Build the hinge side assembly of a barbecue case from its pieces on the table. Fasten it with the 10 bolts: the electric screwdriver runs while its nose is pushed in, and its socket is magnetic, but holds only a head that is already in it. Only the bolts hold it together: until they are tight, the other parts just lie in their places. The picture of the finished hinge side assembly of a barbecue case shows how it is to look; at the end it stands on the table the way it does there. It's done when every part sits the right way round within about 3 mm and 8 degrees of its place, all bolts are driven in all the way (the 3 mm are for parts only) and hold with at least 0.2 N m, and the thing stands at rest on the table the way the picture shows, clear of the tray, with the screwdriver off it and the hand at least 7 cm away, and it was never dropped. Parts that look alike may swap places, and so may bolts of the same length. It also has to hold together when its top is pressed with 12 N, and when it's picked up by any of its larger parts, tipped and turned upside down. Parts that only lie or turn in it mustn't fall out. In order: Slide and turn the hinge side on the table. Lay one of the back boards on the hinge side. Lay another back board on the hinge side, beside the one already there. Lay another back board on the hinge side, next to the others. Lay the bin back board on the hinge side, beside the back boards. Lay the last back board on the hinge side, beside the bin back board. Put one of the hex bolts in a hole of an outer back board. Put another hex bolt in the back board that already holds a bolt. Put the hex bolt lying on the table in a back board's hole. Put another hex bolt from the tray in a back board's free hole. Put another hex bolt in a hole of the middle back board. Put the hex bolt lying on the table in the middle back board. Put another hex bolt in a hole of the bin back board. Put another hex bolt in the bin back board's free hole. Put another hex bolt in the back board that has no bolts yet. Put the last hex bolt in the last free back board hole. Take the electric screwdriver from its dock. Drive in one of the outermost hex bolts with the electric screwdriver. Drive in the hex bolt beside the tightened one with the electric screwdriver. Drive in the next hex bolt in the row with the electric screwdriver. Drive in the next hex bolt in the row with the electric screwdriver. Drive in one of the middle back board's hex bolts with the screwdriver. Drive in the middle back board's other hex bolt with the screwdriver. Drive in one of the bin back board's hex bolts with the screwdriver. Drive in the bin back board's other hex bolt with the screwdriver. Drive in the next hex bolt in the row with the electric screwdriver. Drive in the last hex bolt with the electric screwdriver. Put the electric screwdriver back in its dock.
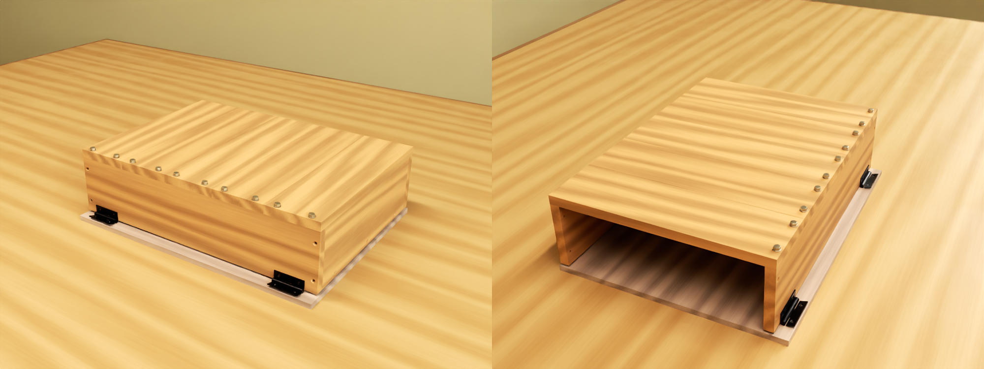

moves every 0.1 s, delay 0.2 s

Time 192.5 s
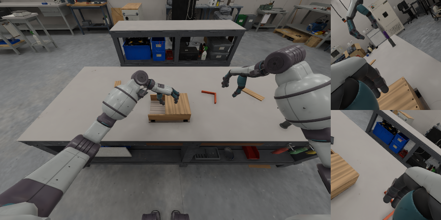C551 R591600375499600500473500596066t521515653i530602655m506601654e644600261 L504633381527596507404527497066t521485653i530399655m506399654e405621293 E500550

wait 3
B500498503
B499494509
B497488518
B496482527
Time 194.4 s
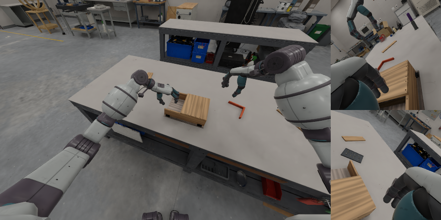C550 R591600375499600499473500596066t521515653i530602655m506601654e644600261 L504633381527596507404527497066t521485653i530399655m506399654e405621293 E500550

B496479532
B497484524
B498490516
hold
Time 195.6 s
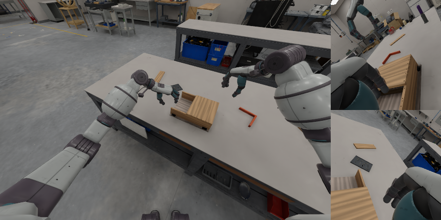C551 R591600375499600500473500596066t521515653i530602655m506601654e644600261 L504633381527596507404527497066t521485653i530399655m506399654e405621293 E500550

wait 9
R503501499500501500500t500497500i500502500m500503501
R510503498500503500500
R521507496500506500500
R534511493500510500500i500501500m500501500
R543515490500513500500
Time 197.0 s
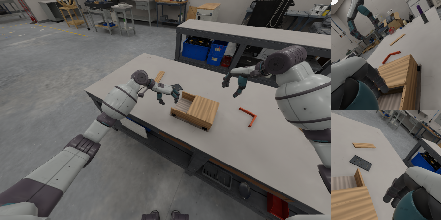C551 R593601374499600500476500597071t521512653i530603655m506604655e645600258 L504633381527596507404527497066t521485653i530399655m506399654e405621293 E500550

R548517489500515500500
R549517489500516500500
R551517490500516499500
R551518490500515499500e506502472
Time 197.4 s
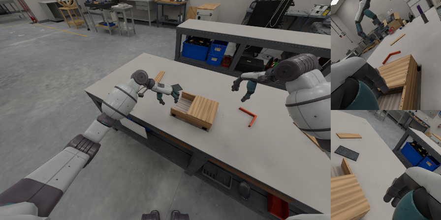C550 R611607371498600500494500600072t521512653i530604655m506604655e650599245 L504633381527596507404527497066t521485653i530399655m506399654e405621293 E500550

R552519489500515499500
R551519488500516499500
R552517489500516499500
R551518490500516499500
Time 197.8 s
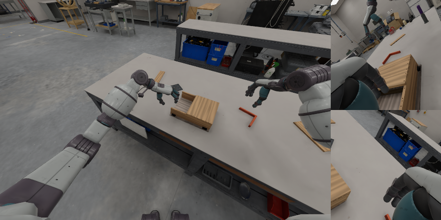C551 R632614366498600500516500599072t521512653i530604655m506604655e652600234 L504633381527596506404527497066t521485653i530399655m506399654e405621292 E500550

R551518490500516499500
R550518489500516499500
R551518489500516499500
R551518489500515499500
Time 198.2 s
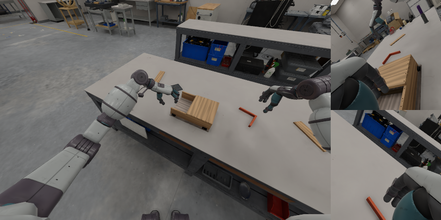C551 R653622362498600500538500593072t521512653i530604655m506604655e652601227 L504633381527596507404527497066t521485653i530399655m506399654e405621293 E500550

R551518489500515499500
R551518488499516499500
R551518489499516499500
R551517490500516499500
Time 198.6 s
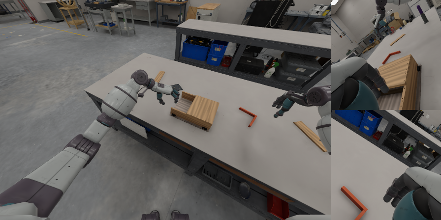C551 R673629358498600501557500582072t521512653i530604655m506604655e651603224 L504633381527596507404527497066t521485653i530399655m506399654e405621293 E500550

R550517491500516499500
R550518490500516499500
R551518490500516498500
R551519489500516498500
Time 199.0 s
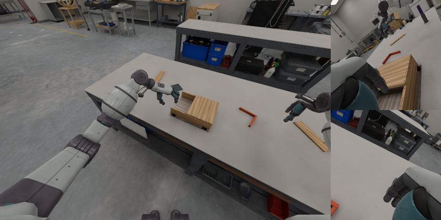C551 R694636353498600500574501567072t521512653i530604655m506604655e651604225 L504633381527596507404527497066t521485653i530399655m506399654e405621293 E500550

R550518490500515499500
R549518490500515499500
R549518490500516499500
R549518490500516499500
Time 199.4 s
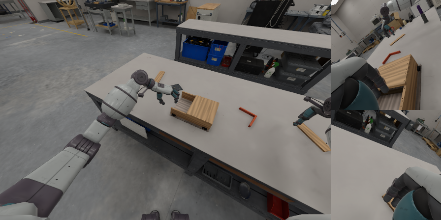C551 R715643349498600500587501550072t521512653i530604655m506604655e650604230 L504633381527596507404527497066t521485653i530399655m506399654e405621293 E500550

R550518491500516498500
R550517492500515498500
R548517492500515499500
R541514493500513499500
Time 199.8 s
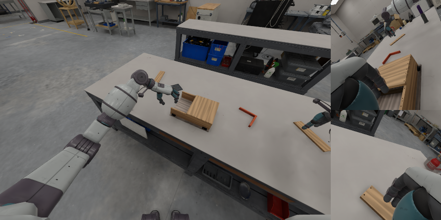C551 R736650345499600500596501529072t521512653i530604655m506604655e650602239 L504633381527596507404527497066t521485653i530399655m506399654e405621293 E500550

R530510494500510498500
R518506496500506498500
R508502499
hold
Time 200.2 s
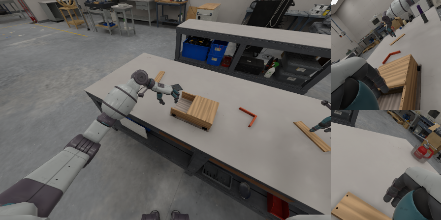C551 R751656341499600501599501513072t521512653i530604655m506604655e650597249 L504633381527596507404527497066t521485653i530399655m506399654e405621292 E500550

hold
hold
hold
hold
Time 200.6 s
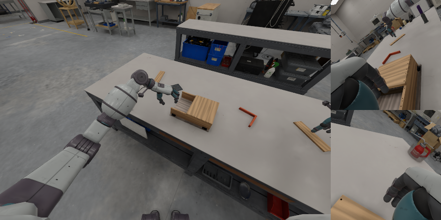C551 R752656342500600501599500512072t521512653i530604655m506604655e650597250 L504633381527596507404527497066t521485653i530399655m506399654e405621293 E500550

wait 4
R500504499
R499511497500499500500
R499520495500498500500
R499526495
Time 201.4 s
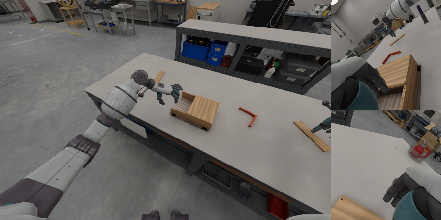C551 R752658341500600501599500513072t521512653i530604655m506604655e650598249 L504633381527596507404527497066t521485653i530399655m506399654e405621293 E500550

R499525496500499500500
R499518498
R500509499
hold
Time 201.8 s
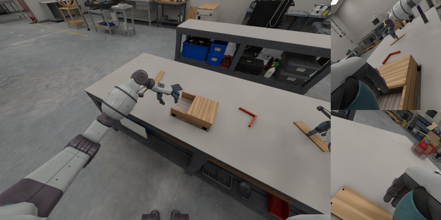C551 R751667339500600500599500514072t521512653i530604655m506604655e648601249 L504633381527596507404527497066t521485653i530399655m506399654e405621293 E500550

hold
hold
hold
hold
R500501500
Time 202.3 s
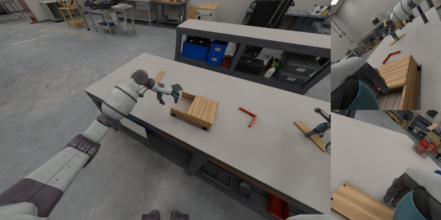C551 R751668339500600501599500514072t521512653i530604655m506604655e648601249 L504633381527596507404527497066t521485653i530399655m506399654e405621293 E500550

R500502500
Rt500504500i500497500m500496500
Rt500505500i500496500m500495500
Rt500505500i500495500m500495500
Rt500504500i500495500m500494500
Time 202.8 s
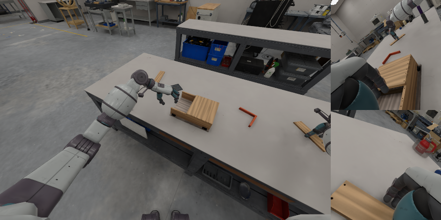C551 R751668339500600501599500514067t521514653i530602655m506601655e648601250 L504633381527596507404527497066t521485653i530399655m506399654e405621293 E500550

Rt500504500i500495500m500494500
Ri500495500m500494500
Rt500499500i500495500m500499500
R500502500t500502499i500498499m500498499
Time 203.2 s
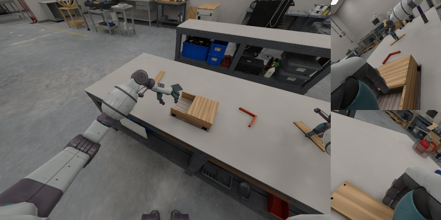C551 R751668339500600501599500514058t521517654i529596655m506595655e648601250 L504633381527596507404527497066t521485653i530399655m506399654e405621293 E500550

Rt500508499i500496499m500497499
R499503500t501514499i500494499m500496499
Rt501514499i500493499m500496499
R500503500t501514499i500492499m500494499
R500504500i500491499
hold
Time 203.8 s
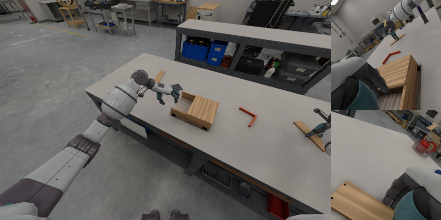C550 R752669339500600501599500514056t521518653i530595654m505595655e648601250 L504633381527596507404527497066t521485653i530399655m506399654e405621293 E500550

hold
hold
R500505500
Ri500492499
R500504500
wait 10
Re490510508
hold
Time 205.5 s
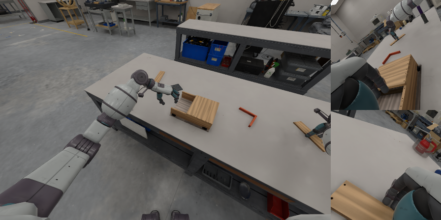C550 R752669339500600501599500514056t521518653i530594654m505595655e648601250 L504633381527596507404527497066t521485653i530399655m506399654e406621293 E500550

R499505501
R498505500499499499500
R494504499500497500500
R487505497500494500500
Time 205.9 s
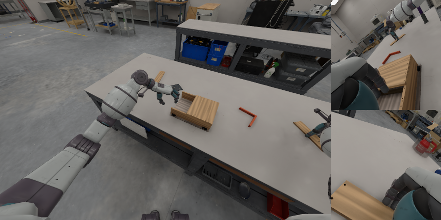C550 R752669340500600501599500515056t521518653i530594654m505595655e646603252 L504633381527596507404527497066t521485653i530399655m506399654e406621293 E500550

R479505494500490500500
R470505491500487500500t500512498i500491499
R463506488500483501500i500490499
R459506487499481501500t499507499i500491499
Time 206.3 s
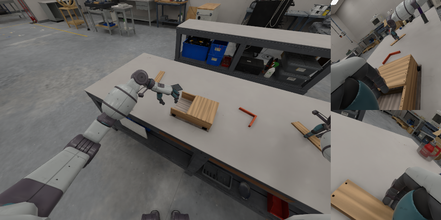C551 R745669338501600501596499527055t522521653i530596654m505596655e645609241 L504633381527596506404527497066t521485653i530399655m506399654e405621293 E500550

R458506487499480502500t498502500i500494500m501495499
R458506488500480502500m501496499
R458507487500480502500
R457506487499480502500
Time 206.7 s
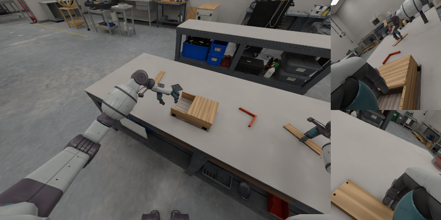C550 R729668333502600501586498551054t522520653i529596655m506595655e643614222 L504633381527596507404527497066t521485653i530399655m506399654e405621293 E500550

R456506487499480502500
R456506487499480503500
R457506487499480503500t500503500
R457506488499480502500
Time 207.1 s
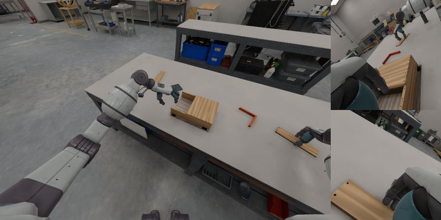C550 R712668328502600501569498572054t521521653i529596655m506594654e642615206 L504633381527596507404527497066t521485653i530399655m506399654e405621293 E500550

R457506488499480502500
R457506487499480502500
R457506486499480503500m500498500
R457507486498480503500t501504500i501495500m500497500
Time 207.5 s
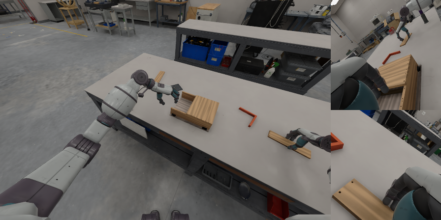C550 R696668324502600502547497588051t521522653i529594655m506593654e641613194 L504633381527596507404527497066t521485653i530399655m506399654e406621293 E500550

R456506487498479503500t501505499i501493499m500496500
R456506487498479502500t500506499
R456506487498479502500t500506499i501492499
R456505487498479502500t500506499m500497499
